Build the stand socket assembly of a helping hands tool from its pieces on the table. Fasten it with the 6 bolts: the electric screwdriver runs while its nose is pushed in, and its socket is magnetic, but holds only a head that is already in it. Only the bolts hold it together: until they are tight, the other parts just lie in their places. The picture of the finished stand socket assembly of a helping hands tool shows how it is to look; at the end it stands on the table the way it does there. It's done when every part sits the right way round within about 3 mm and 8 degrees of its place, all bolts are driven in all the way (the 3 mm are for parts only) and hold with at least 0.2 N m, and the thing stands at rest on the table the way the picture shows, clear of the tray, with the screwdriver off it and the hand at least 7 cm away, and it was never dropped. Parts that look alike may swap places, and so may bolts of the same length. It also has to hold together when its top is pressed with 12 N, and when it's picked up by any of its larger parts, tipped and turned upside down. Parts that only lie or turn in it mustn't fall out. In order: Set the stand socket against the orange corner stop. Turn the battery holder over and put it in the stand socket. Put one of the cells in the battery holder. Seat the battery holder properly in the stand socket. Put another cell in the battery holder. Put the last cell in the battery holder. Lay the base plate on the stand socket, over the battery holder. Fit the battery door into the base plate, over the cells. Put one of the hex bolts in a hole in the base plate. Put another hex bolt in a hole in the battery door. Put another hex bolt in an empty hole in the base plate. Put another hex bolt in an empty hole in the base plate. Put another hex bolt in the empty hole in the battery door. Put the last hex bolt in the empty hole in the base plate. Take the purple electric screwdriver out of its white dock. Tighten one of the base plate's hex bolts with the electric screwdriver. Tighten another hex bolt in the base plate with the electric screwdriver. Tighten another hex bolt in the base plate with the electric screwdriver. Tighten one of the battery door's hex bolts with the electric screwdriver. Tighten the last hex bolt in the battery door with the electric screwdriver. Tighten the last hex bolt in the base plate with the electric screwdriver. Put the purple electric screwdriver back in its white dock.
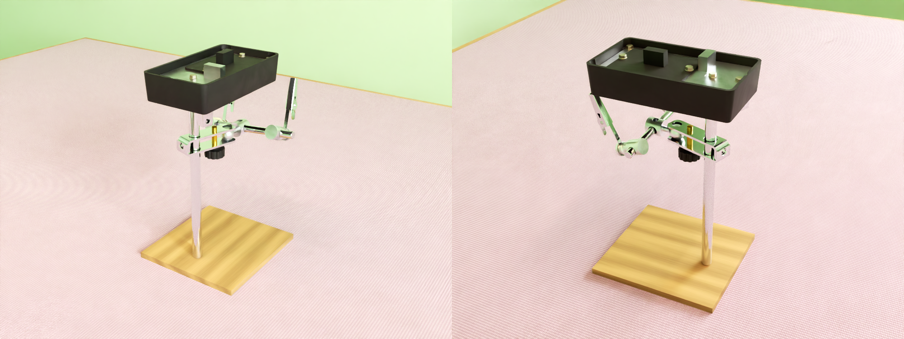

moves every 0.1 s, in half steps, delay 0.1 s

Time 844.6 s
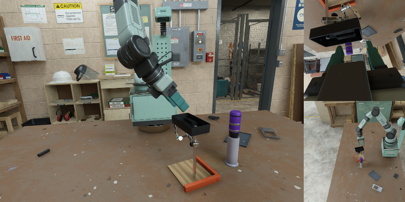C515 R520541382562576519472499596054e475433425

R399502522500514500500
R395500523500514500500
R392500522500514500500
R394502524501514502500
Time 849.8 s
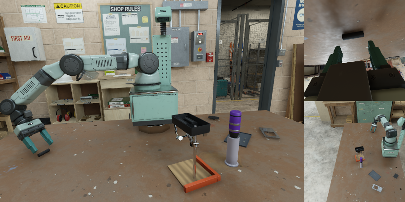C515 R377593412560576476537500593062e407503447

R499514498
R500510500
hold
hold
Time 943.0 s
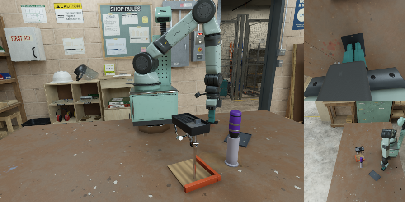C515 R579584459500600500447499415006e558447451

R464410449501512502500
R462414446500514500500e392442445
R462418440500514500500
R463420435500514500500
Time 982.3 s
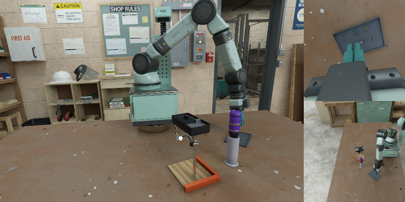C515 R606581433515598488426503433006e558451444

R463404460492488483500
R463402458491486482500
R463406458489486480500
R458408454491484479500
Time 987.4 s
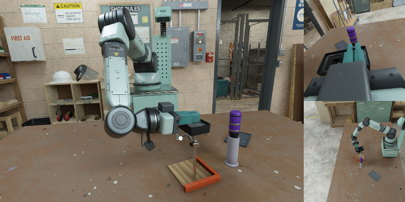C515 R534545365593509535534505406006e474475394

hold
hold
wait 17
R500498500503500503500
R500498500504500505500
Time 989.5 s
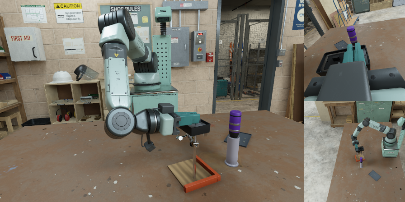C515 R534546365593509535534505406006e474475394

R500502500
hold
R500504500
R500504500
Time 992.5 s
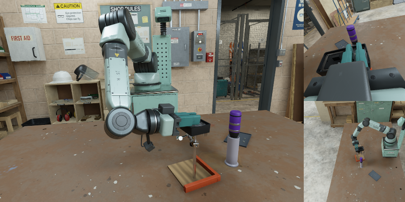C515 R534546365593510535534507406011e475475394

hold
hold
hold
hold
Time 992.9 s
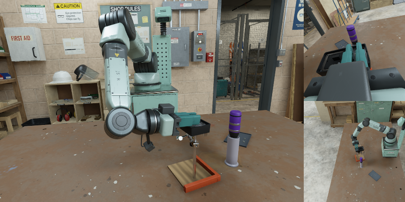C515 R534546365593510535534507406011e475475394

hold
hold
hold
hold
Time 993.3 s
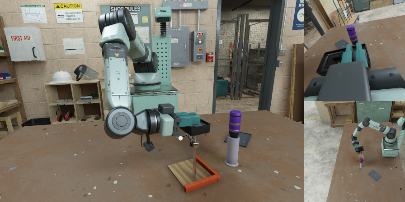C515 R534546365593510535534507406011e475475394

hold
hold
hold
hold
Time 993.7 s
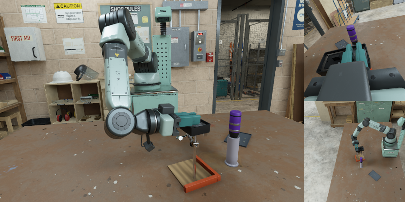C515 R534546365593510535534507406011e475475394

hold
hold
hold
hold
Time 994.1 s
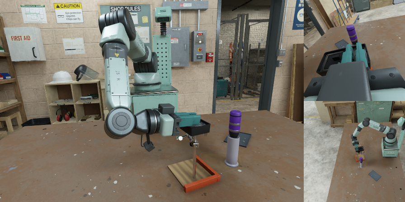C515 R534546365593510535534507406011e475475394

hold
hold
hold
hold
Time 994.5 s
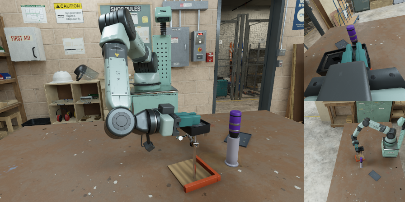C515 R534546365593510535534507406011e475475394

hold
hold
hold
hold
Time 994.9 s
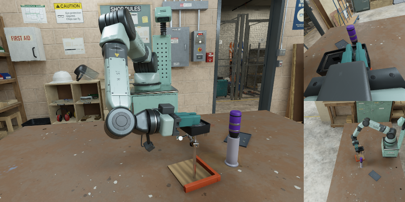C515 R534546365593510535534507406011e475475394

hold
hold
hold
hold
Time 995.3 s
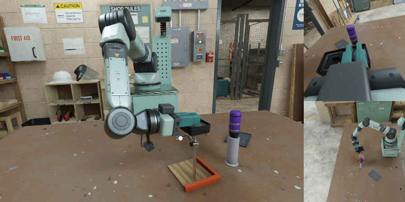C515 R534546365593510535534507406011e475475394

hold
hold
hold
hold
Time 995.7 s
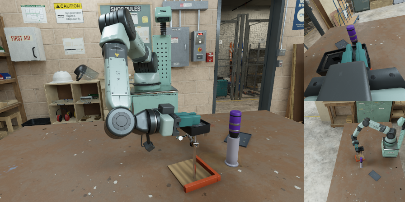C515 R534546365593510535534507406011e475475394

hold
hold
hold
hold
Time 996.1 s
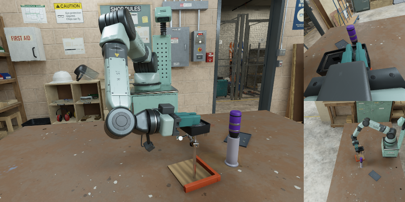C515 R534546365593510535534507406011e475475394

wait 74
R500498500
R500492500
R504484499497500500500
R512480496494502499500
R527476492486504498500
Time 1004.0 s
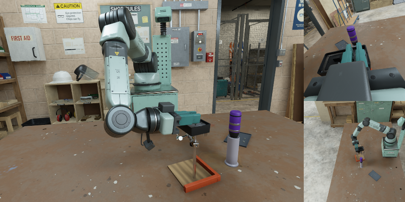C515 R534544365593511535534506406011e475473395

R543474486476506499500
R563474480466508499500
R581482473454510501500
R596486469447510501500
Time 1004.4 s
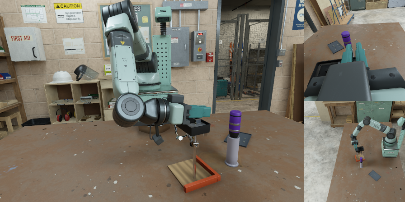C515 R545539362595516528530487405011e480466397

R599488470446510503500
R600492474444508507504
R602496477440508512500
R601496483438506516500
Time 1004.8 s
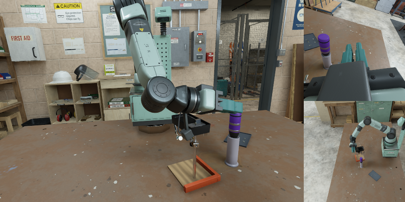C515 R563537356596525515525456414011e487461398

R601496491437502520497
R594496499439500523500
R585500506444496527500
R574506515450492530500
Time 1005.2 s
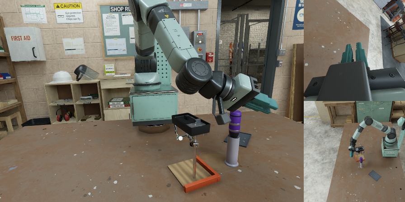C515 R586536355590543498534425443011e501452404

R571512528449486536500
R561518538452482539500
R552526548456478541500
R539534558463474543500
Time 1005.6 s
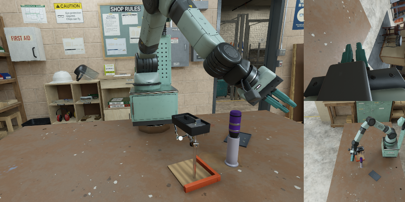C515 R599539361578562489558423476011e515446412

R533544573465468546500
R520548576471468544500
R511554581477466542500
R502558583483464542500
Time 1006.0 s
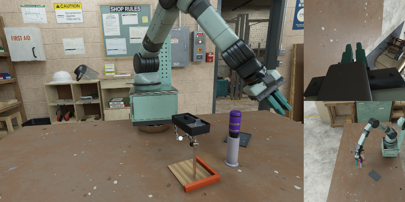C515 R605547374560579487580440505011e527443421

R496566588485460543500
R489570591490458542500
R483570588493458539500
R480568587497460538500
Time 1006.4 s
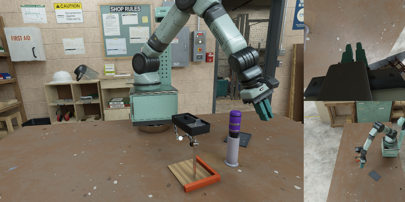C515 R604562394535593492587470538011e549445438

R478568584499462534500
R475568584502462532500e565538558
R473570581507462531500
R473572581508462529500e563552557
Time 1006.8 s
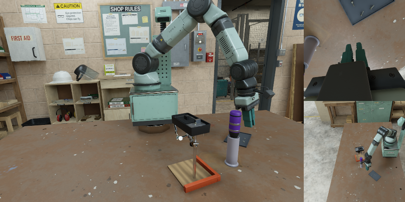C515 R599576411513599499578490562011e562453449

R472568571507464525500
R479558558506472521500
R484546541505480516500e534542529
R490534529503486510500
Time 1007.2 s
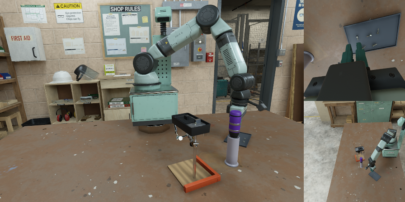C515 R594590425495600505562499578011e571463457

R496522514e516522520
R499512506501498502500
R500504503
hold
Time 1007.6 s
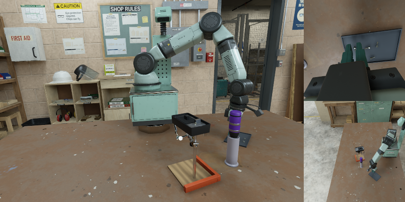C515 R593594428492599506558500581011e574466460

hold
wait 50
R500504500
R500508500
R497512500
